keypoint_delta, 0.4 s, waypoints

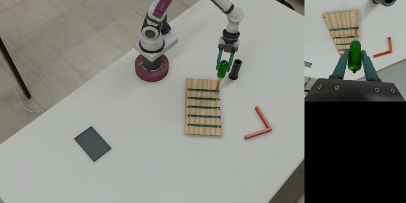R 314 1155 940, -8 94 -34, 97 0 -24, 35. Camera 1345, 0 83 55, 100 0 0

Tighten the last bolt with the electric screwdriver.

R500501500534500491465500508
